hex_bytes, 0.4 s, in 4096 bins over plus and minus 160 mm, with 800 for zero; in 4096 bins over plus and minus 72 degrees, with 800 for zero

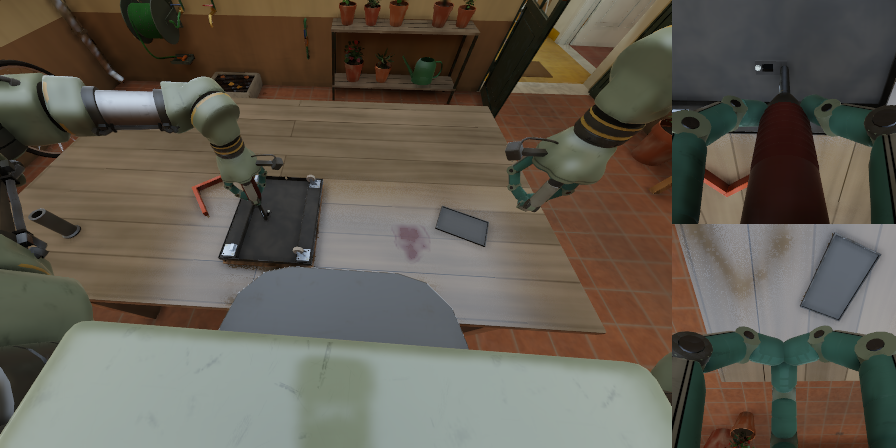R 362 348 271, 0 100 0, 57 0 82, 0, tips 0 -7 132, 6 3 131, -6 4 131. L -216 460 377, 1 100 1, 45 0 -89, 24, tips 0 22 145, 15 -12 144, -18 -8 144. Base. Camera 1366, 0 85 53, 100 0 0

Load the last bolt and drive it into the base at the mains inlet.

800800800800800800FFF80080080080080080080080080080180182A800800800EE180080180080080080080280C800800800800
